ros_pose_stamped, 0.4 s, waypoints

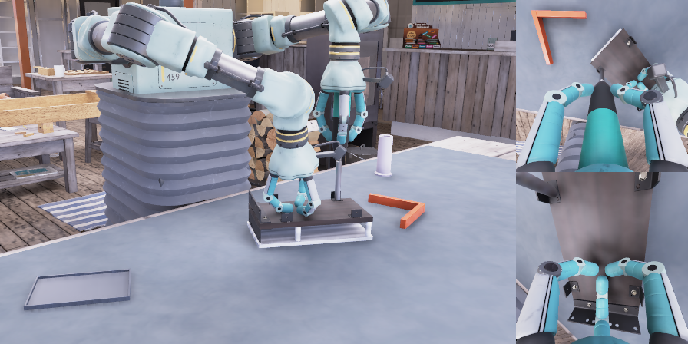R 537 0 48, -12 20 -97, 49 -84 -23, 12, tips 0 -14 133, 12 7 132, -12 7 132. L 534 115 188, 1 0 -100, 77 -64 1, 29, tips 0 23 146, 19 -11 147, -19 -11 147. Base. Camera 1268 -629 389, -78 57 -26, 59 81 1
right_pose: {position: {x: 0.5372, y: -0.0002, z: 0.0485}, orientation: {x: -0.958, y: -0.261, z: 0.029, w: 0.114}}
right_gripper: {position: 0.0117}
right_thumb: {thumb_x: 0.0000, thumb_y: -0.0143, thumb_z: 0.1329}
right_index: {index_x: 0.0117, index_y: 0.0071, index_z: 0.1324}
right_middle: {middle_x: -0.0117, middle_y: 0.0070, middle_z: 0.1324}
left_pose: {position: {x: 0.5337, y: 0.1146, z: 0.1876}, orientation: {x: 0.905, y: 0.426, z: 0.003, w: 0.003}}
left_gripper: {position: 0.0292}
left_thumb: {thumb_x: 0.0000, thumb_y: 0.0230, thumb_z: 0.1464}
left_index: {index_x: 0.0195, index_y: -0.0111, index_z: 0.1467}
left_middle: {middle_x: -0.0193, middle_y: -0.0113, middle_z: 0.1466}
base: {forward: 0.0000, left: 0.0000, turn_left: 0.000}

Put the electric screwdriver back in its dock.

right_pose: {position: {x: 0.5368, y: -0.0005, z: 0.0389}, orientation: {x: -0.957, y: -0.262, z: 0.034, w: 0.119}}
right_gripper: {position: 0.0242}
right_thumb: {thumb_x: 0.0000, thumb_y: -0.0134, thumb_z: 0.1329}
right_index: {index_x: 0.0198, index_y: 0.0098, index_z: 0.1366}
right_middle: {middle_x: -0.0189, middle_y: 0.0148, middle_z: 0.1386}
left_pose: {position: {x: 0.5343, y: 0.1147, z: 0.1857}, orientation: {x: 0.906, y: 0.422, z: 0.002, w: 0.002}}
left_gripper: {position: 0.0143}
left_thumb: {thumb_x: 0.0000, thumb_y: 0.0190, thumb_z: 0.1450}
left_index: {index_x: 0.0157, index_y: -0.0079, index_z: 0.1457}
left_middle: {middle_x: -0.0144, middle_y: -0.0089, middle_z: 0.1443}
base: {forward: 0.0001, left: -0.0003, turn_left: 0.000}
